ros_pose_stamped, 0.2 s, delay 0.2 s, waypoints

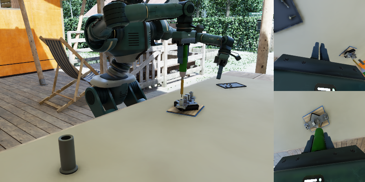R 436 -84 223, 0 0 -100, 0 -100 0, 31. L 417 334 79, 2 -39 -92, 46 -81 35, 6. Base. Camera 1005 -1003 379, -65 71 -26, 74 67 -1
right_pose: {position: {x: 0.4357, y: -0.0838, z: 0.2227}, orientation: {x: 1.000, y: 0.001, z: 0.001, w: 0.002}}
right_gripper: {position: 0.0314}
left_pose: {position: {x: 0.4171, y: 0.3337, z: 0.0788}, orientation: {x: 0.951, y: 0.235, z: -0.038, w: 0.196}}
left_gripper: {position: 0.0064}
base: {forward: 0.0000, left: 0.0000, turn_left: 0.000}

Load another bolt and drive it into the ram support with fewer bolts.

right_pose: {position: {x: 0.4354, y: -0.0834, z: 0.2242}, orientation: {x: 1.000, y: 0.000, z: 0.001, w: 0.002}}
right_gripper: {position: 0.0000}
left_pose: {position: {x: 0.4275, y: 0.3750, z: 0.0723}, orientation: {x: 0.912, y: 0.394, z: -0.042, w: 0.110}}
left_gripper: {position: 0.0082}
base: {forward: 0.0000, left: 0.0001, turn_left: 0.000}
